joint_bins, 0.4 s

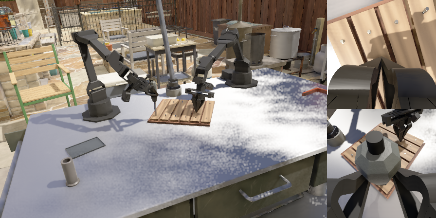R joints 26 -11 131 53 55 -99, 278 -213 137, -7 69 -72, 99 11 0, 31. L joints 59 38 71 0 56 0, 351 -19 32, 13 -22 -97, -86 -52 1, 0. Camera 1384 -551 574, -86 29 -41, 35 93 -8

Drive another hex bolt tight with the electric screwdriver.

128 125 124 126 133 135 101 128 128 128 128 128 128 0
